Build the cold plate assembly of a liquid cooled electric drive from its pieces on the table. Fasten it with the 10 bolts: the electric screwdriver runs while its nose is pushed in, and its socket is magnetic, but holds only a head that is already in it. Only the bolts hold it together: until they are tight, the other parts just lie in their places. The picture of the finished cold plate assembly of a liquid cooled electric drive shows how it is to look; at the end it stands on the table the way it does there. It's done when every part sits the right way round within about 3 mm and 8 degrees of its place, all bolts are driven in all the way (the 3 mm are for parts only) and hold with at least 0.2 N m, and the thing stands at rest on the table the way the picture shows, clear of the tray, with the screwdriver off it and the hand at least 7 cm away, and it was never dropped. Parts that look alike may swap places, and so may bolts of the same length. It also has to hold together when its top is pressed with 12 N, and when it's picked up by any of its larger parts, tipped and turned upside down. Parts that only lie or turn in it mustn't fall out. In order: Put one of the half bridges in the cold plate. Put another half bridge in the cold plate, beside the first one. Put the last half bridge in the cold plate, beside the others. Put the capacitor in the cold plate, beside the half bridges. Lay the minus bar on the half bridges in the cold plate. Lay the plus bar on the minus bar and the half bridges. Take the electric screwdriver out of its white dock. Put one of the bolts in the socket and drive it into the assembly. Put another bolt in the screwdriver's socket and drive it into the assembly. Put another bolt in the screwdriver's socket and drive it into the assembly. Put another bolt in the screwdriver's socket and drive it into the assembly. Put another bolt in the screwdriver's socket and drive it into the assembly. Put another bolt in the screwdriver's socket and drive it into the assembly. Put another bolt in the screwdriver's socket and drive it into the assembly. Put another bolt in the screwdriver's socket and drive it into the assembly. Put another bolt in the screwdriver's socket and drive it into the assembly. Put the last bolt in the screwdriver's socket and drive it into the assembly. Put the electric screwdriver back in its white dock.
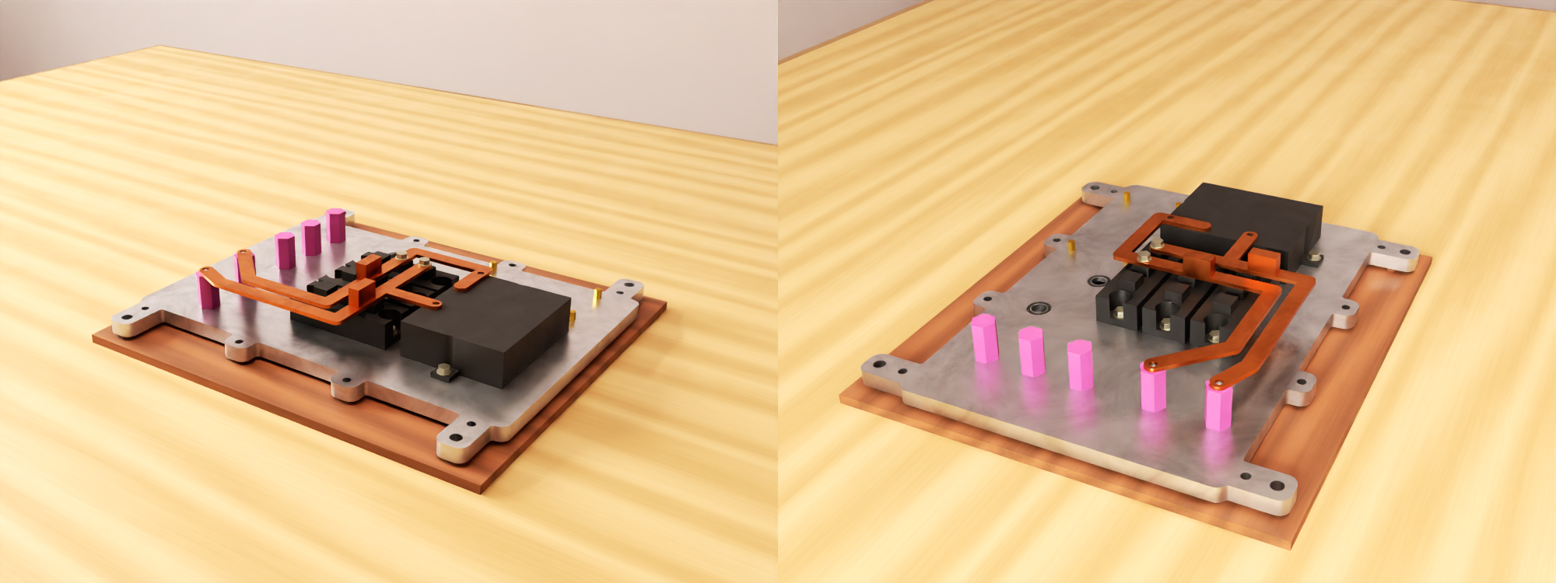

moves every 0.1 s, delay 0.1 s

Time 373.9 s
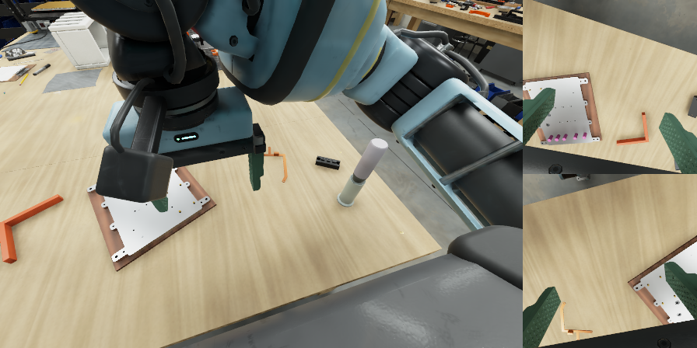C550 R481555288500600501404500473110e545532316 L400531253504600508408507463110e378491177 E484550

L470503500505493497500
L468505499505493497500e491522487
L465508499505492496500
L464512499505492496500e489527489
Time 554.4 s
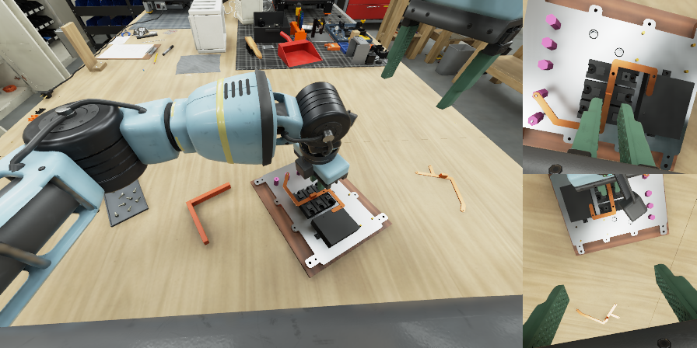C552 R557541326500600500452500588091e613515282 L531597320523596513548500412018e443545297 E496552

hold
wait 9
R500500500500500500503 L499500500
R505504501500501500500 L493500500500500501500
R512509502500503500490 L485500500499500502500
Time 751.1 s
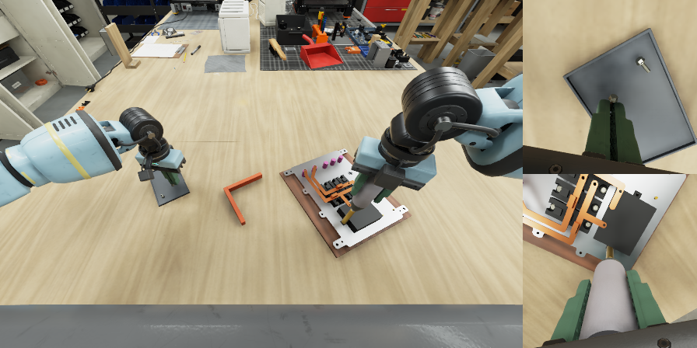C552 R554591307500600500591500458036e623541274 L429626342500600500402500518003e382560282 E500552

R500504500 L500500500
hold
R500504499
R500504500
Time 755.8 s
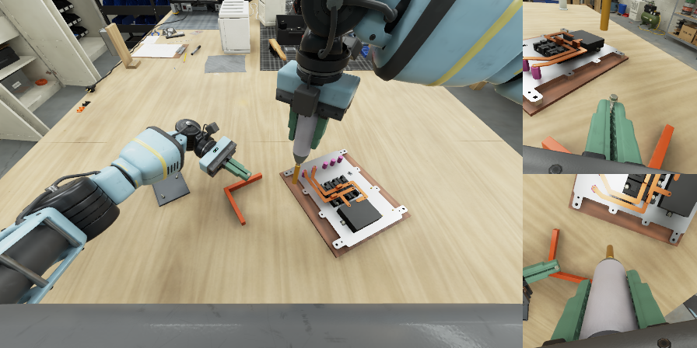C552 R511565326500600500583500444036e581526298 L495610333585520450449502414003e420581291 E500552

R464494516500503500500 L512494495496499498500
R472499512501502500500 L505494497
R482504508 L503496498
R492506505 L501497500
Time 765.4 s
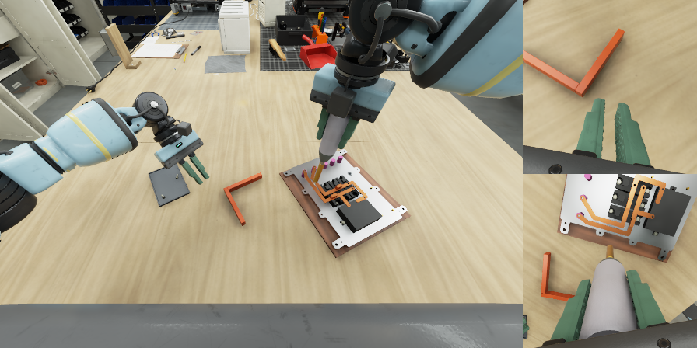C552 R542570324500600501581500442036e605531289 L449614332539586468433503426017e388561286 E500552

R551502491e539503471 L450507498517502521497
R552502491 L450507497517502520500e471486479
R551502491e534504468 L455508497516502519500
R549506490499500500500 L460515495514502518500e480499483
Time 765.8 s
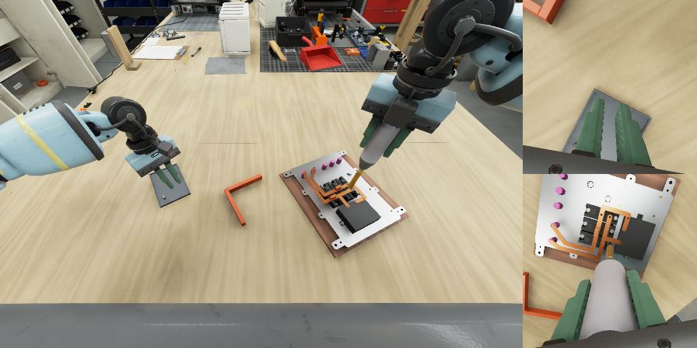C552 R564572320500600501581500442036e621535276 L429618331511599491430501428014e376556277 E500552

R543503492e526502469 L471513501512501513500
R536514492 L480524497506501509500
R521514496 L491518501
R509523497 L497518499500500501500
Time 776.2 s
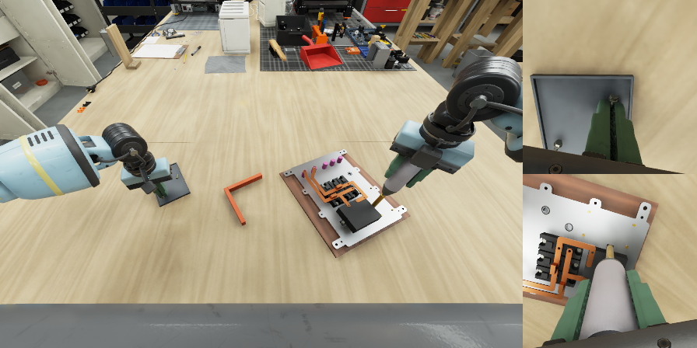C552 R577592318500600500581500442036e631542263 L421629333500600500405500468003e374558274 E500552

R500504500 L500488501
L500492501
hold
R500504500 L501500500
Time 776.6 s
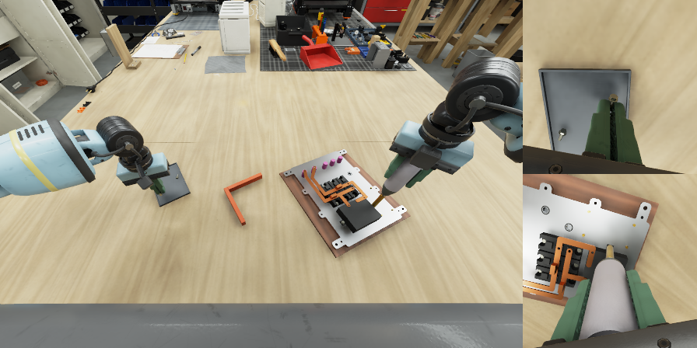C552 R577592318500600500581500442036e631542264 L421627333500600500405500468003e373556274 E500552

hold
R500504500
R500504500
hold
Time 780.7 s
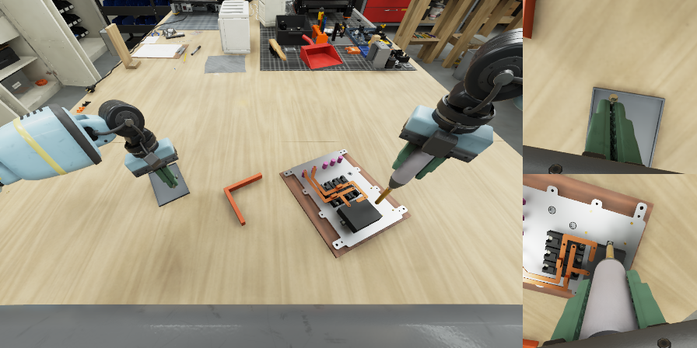C552 R576580317500600500581500442036e631536264 L439617333529594482415516450003e379557280 E500552

R472477505500492500500 L548493503482487480500
R461485506500488500500 L548496500480488481500
R455487508501486500500 L549494501480489481500
R454489508500485500500 L550493501479490482500
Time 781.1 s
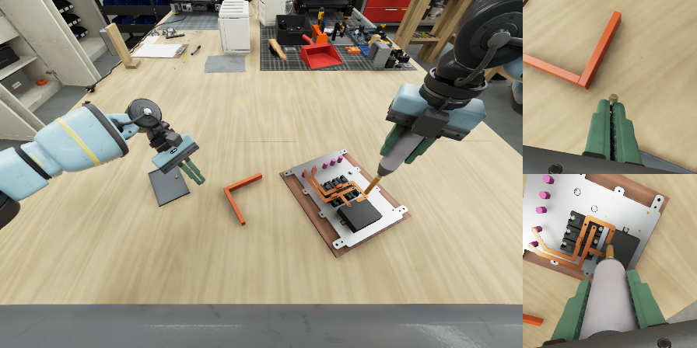C552 R561573320500600501589500455036e622533275 L460615333558574466432521430003e390565286 E500552

R453490508500485500500 L551493500478491482500
R453491509500485500500 L551493500478492483500
R451491510500485501500 L549493499477493483500
R451491509500485501500 L546493499478494485500
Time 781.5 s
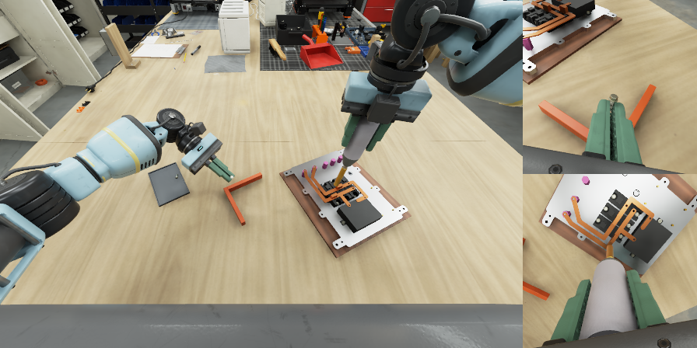C552 R538568325500600500598500479036e606531288 L484611333580538453446509416003e407574290 E500552

R451491509501485500500 L541493498481496487500
R451492509501485500500e458490519 L533493497487497491500
R452492509500485500500 L524494496492498494500e516504501
R452490508500485500500 L514495497
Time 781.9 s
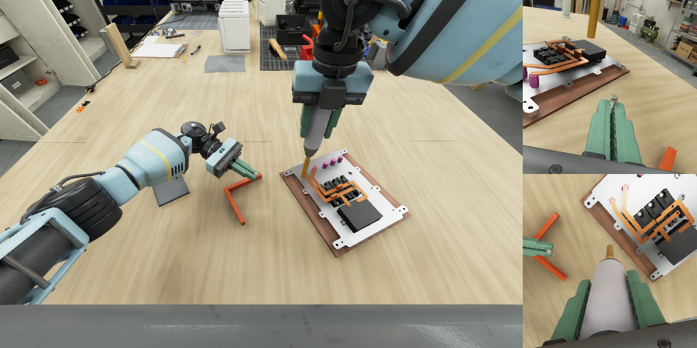C552 R520566328500600500600500499036e587527296 L497609332585520451450500414003e418579291 E500552

R454490508501486501500 L507496498
R460495507501489501500 L502498499
R466498506500492501500 L500496500
R476502504500495500500
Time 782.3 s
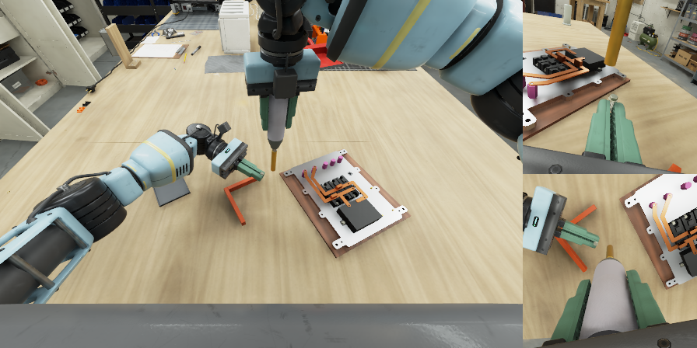C552 R501564332500600500598500518036e570525300 L499607332585519451450500413003e419579292 E500552

R486505503
R494505501
R499504500
L501499500
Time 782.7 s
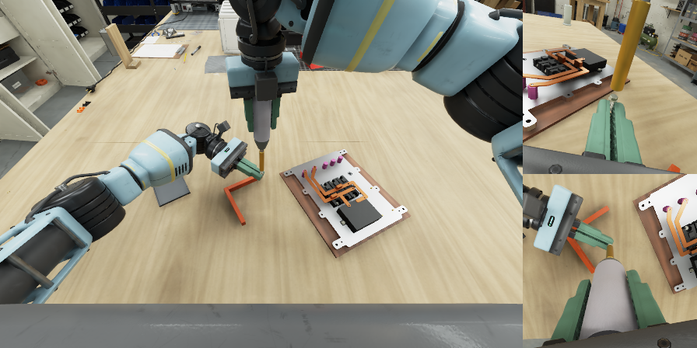C552 R498566332500600500598500518036e567526301 L498607332585519451450500413003e418579292 E500552

hold
hold
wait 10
L499499500499500500500
L499497499498500500500
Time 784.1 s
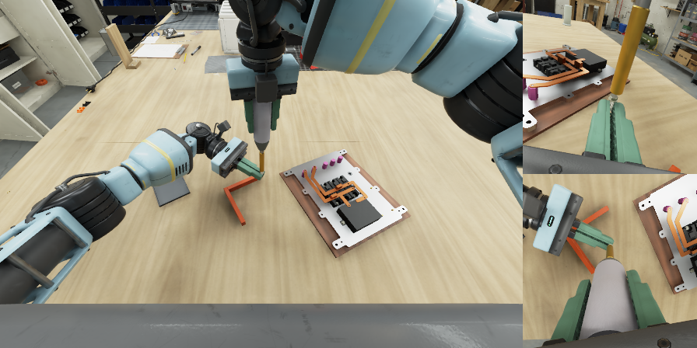C552 R498566332500600500598500518036e567526301 L498607332585519451450500413003e419579292 E500552

L500495499
L500496500499500500500
L500496501499503500500
L500497500500506500500
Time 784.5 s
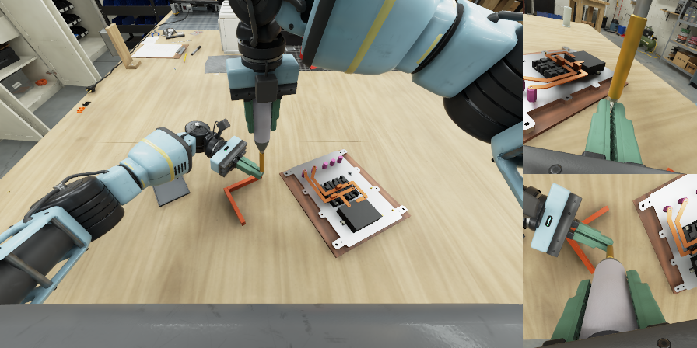C552 R498566332500600501598500518036e567526301 L498605332584518449449498414003e420578292 E500552

L500497500500507500500
L500499500500507500500
L500500500500508500500
L500499499500508500500
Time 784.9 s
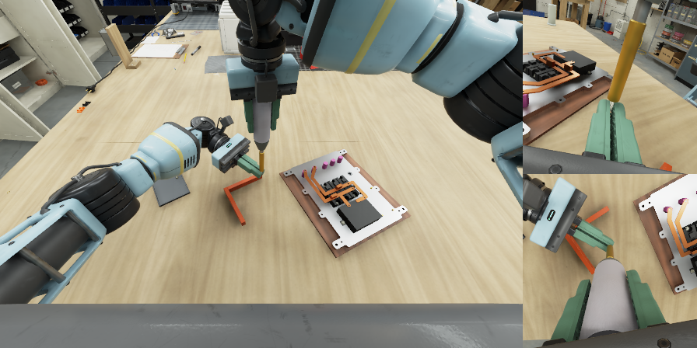C552 R498566332500600501598500518036e567526301 L498605332578518440439498420003e430575295 E500552

L501499499500505500500
hold
hold
hold
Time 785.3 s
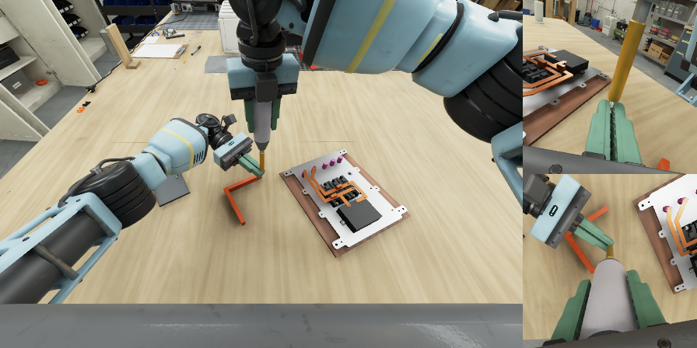C552 R498566332500600500598500518036e567526301 L499605332575518437436498423003e435573296 E500552

hold
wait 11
L500500500500500500515
L500500500500500500509
hold
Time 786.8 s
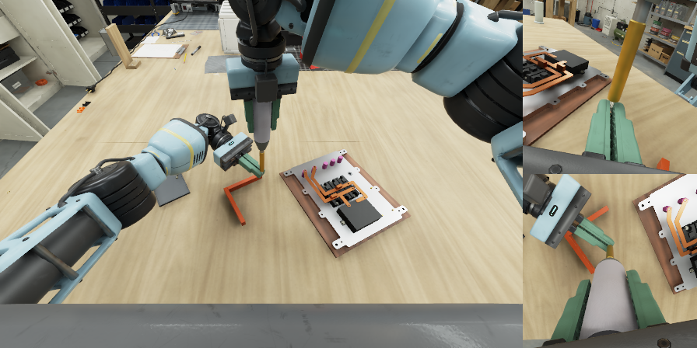C552 R498566332500600500598500518036e567526301 L499605332575518437436498423012e435573296 E500552

hold
hold
L497501501
L493502505
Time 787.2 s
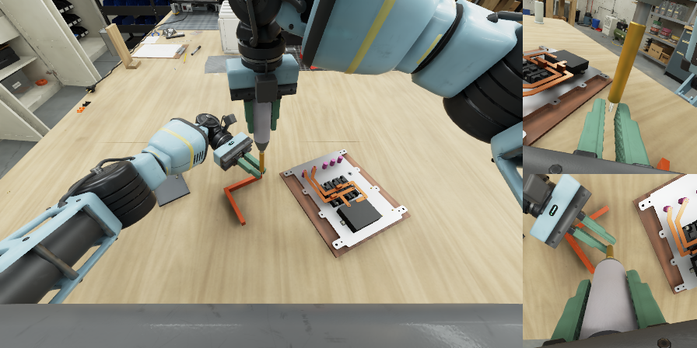C552 R498567332500600500598500518036e567526301 L498605332575518437436498423012e435573296 E500552

L491502507
R503499500 L489502507503501501500
R507500500 L483503506508501503500e486495503
R510500500 L478504506512502505500
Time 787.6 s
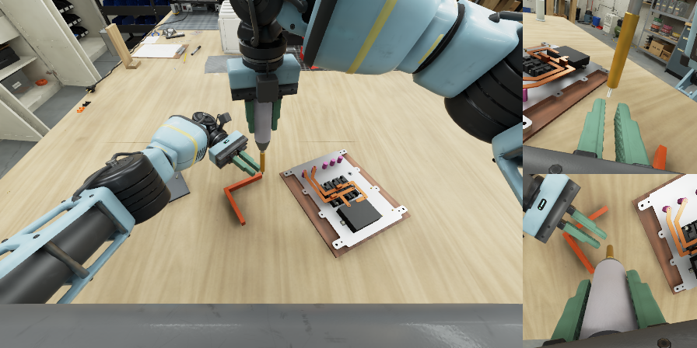C552 R499567332500600500598500518036e568527301 L493606335575523437436501424012e439570297 E500552

R511500500 L474505506513502506500
R522501500 L467506509519504508500
R536503501 L457508511527506511500
R545503502 L451508512530508514500
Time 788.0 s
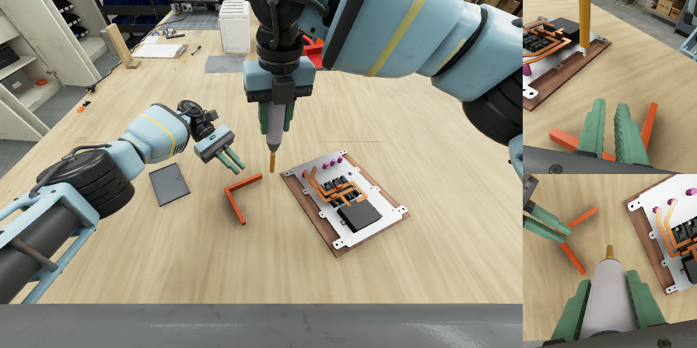C552 R512568333500600501598500518036e577528299 L476609340564554446429517432012e420566298 E500552

R548503501 L448510510530510515504
R549503501 L448509511529512516500
R550503502 L449509512528513517500
R550502502 L451509512526514517500
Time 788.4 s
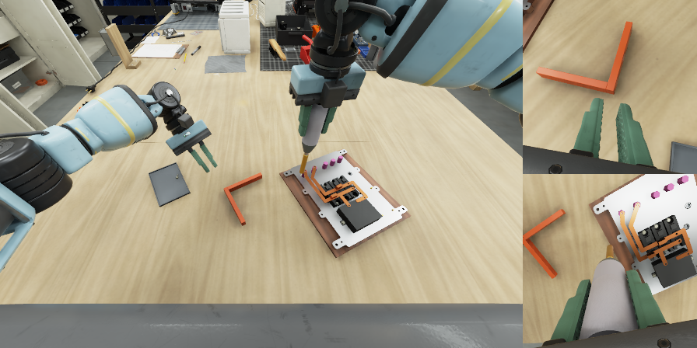C552 R533570334500600500598500518036e595531294 L453614345539586467413522455016e402557294 E500552

R551502501 L450509511525515518500
R550502501 L452509510523516519500
R548503501 L454511510521515519503
R543506501 L462516508516512516500
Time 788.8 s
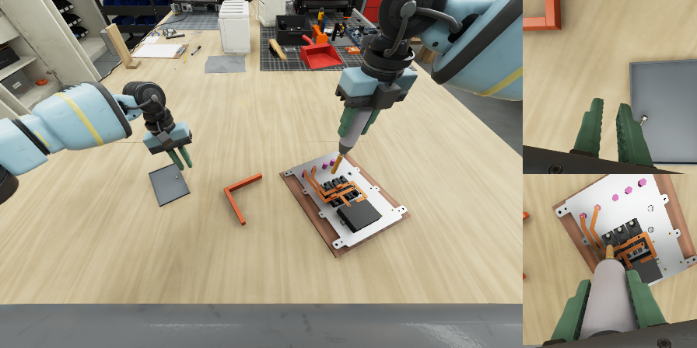C552 R555572334500600500598500518036e610533286 L433618349509599493402508482019e390552289 E500552

R536510501500500500500 L472520506511509512495
R523515502 L484521503506505507500
R511518502 L495518501
R503515502 L499512500
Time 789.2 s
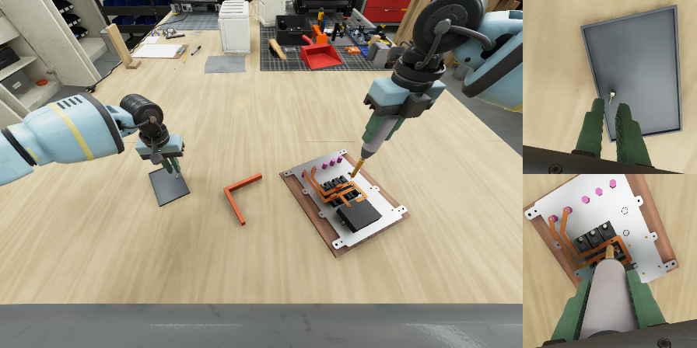C552 R563579335500600500598500518036e616537281 L428626350500600500401500488014e387554287 E500552

R500509501 L500505499
R500505500
R500503500
R500502500
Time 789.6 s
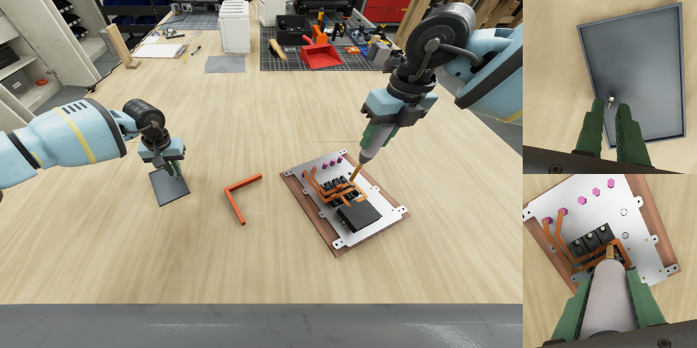C552 R563581335500600500598500518036e617539281 L428627350500600500401500488014e387554287 E500552

hold
R500499500
hold
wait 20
R500500500 L500502499
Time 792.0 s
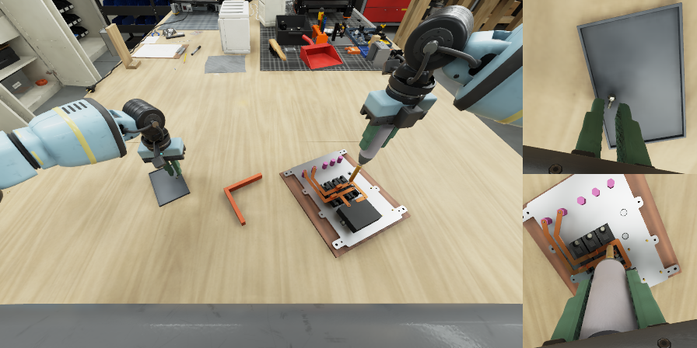C552 R563582335500600500598500518036e617539281 L428627350500600500401500488014e387554287 E500552

R499502501 L500504499
R499503501e500498500 L500505499
R500502500 L499505500
R500500499 L500505500
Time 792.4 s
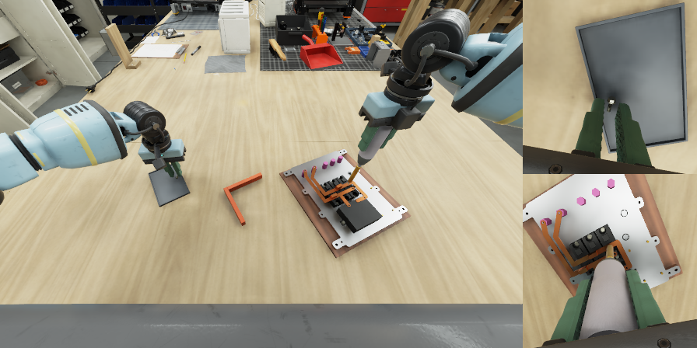C552 R563583335500600500598500518036e617538281 L428629350500600500401500488014e387555286 E500552

L500504500
L500503499
L500501499500500501494
hold
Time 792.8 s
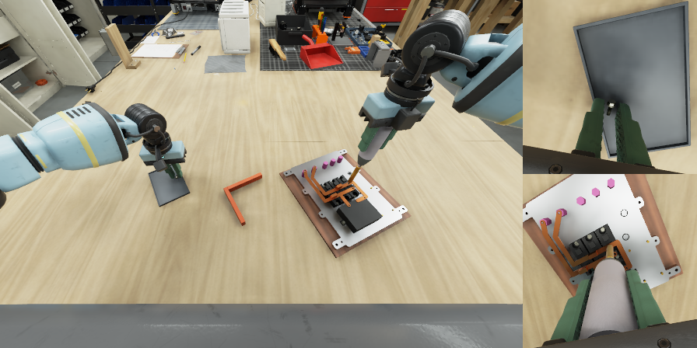C552 R563583335500600500598500518036e617538280 L428630350500600500401500488009e388556287 E500552

L500500500500500500500
hold
hold
hold
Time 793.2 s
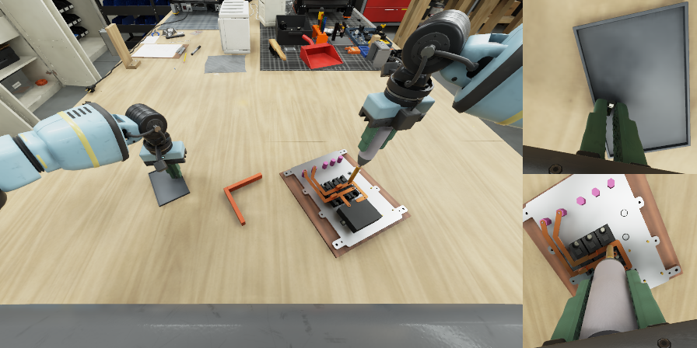C552 R563583335500600500598500518036e617538280 L428630350500600500401500488009e388556287 E500552

hold
L499500500500494500500
L499500499500487500500
L498500499500480500500
L497500499500475500500
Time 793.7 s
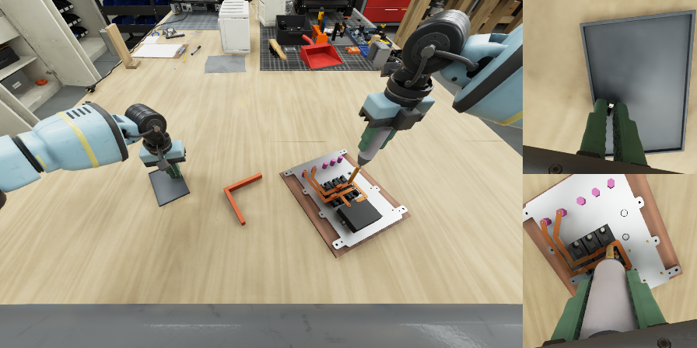C552 R563583335500600500598500518036e617538281 L427630350500600500406500466009e387556286 E500552

L497500499500477500500
L498500499500484500500
L499500499500491500500
L499500500500497500504
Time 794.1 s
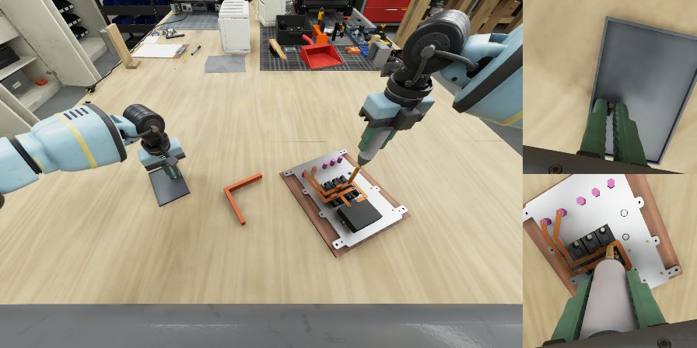C552 R563583335500600500598500518036e617538281 L426630349500600500415500447009e387556286 E500552

hold
L500500500
hold
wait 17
R500501500 L498499503500501500500
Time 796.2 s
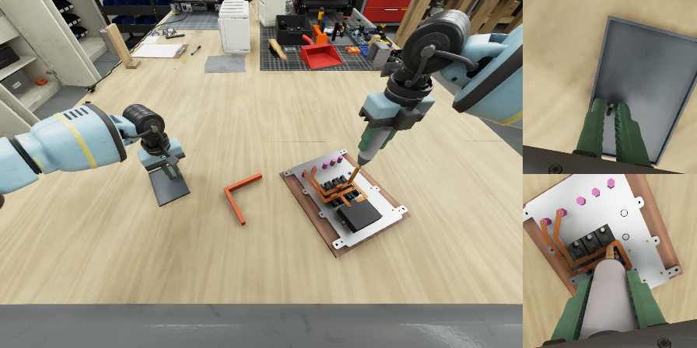C552 R563583335500600500598500518036e617538281 L426630349500600500415500448013e387556286 E500552

R500502500 L497499505500501500503
R500503500 L498501504500501500500
R500503500 L499502502500501500495
R500503500 L499503501
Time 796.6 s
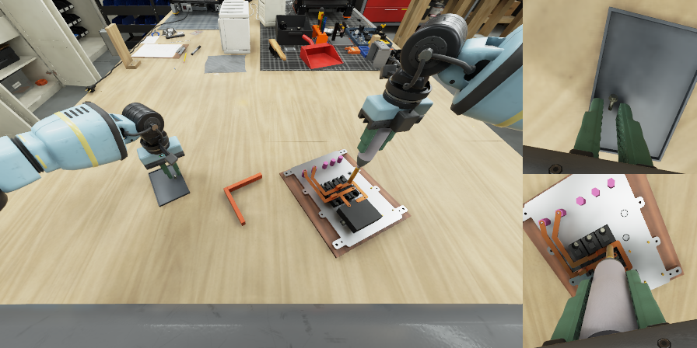C552 R563584335500600500598500518036e617539281 L425630351500600500414500449009e388556287 E500552

R499504499 L499505500
R500505499
R500505499
hold
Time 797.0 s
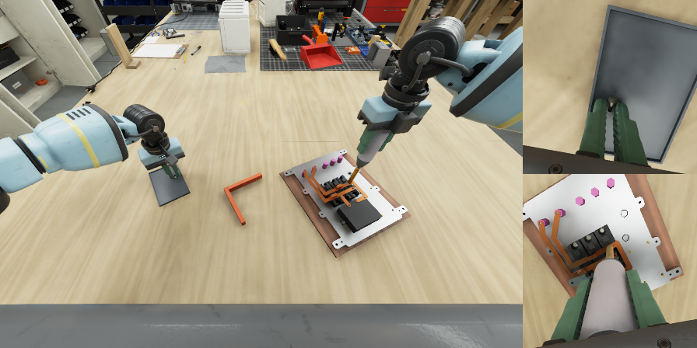C552 R563585335500600501598500518036e617539281 L425631351500600500414500449009e388557287 E500552

hold
L500501501500500500491
R500504500
hold
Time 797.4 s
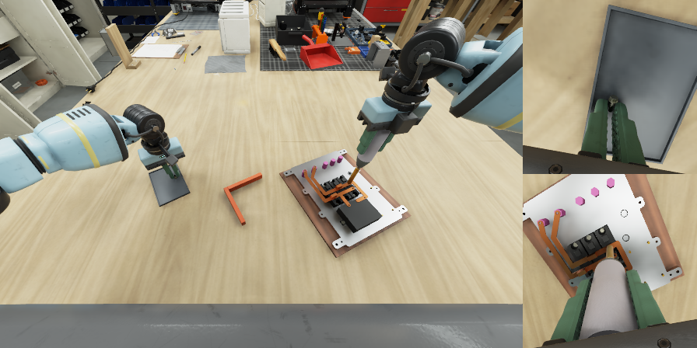C552 R563585335500600501598500518036e617539281 L425631351500600500414500449003e388557287 E500552

hold
hold
hold
R500504500
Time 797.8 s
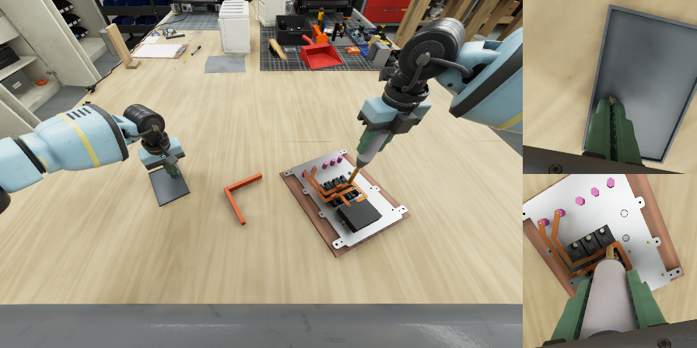C552 R563585335500600501598500518036e617539281 L425631351500600500414500449003e388557287 E500552

hold
R500504500 L499499500
L499494500
R500504500 L500490500
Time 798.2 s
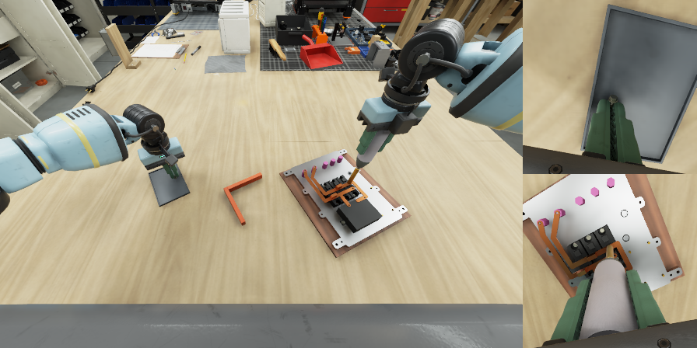C552 R563585335500600500598500518036e617540281 L425629351500600500414500449003e388557286 E500552

L501488500
R500504500 L501490501
R500504500 L500495501
hold
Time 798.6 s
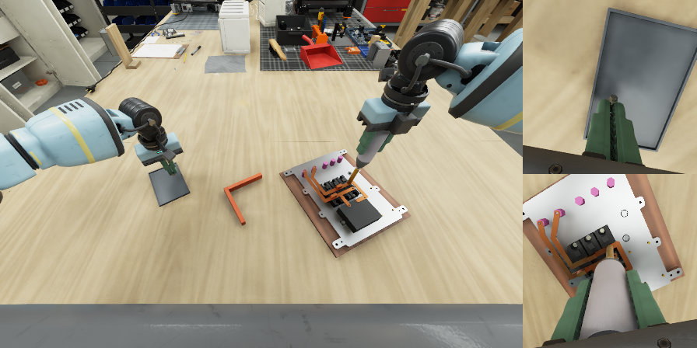C552 R563586335500600500598500518036e617540281 L425626351500600500414500449003e387555286 E500552

R500504500
hold
R500505500
hold
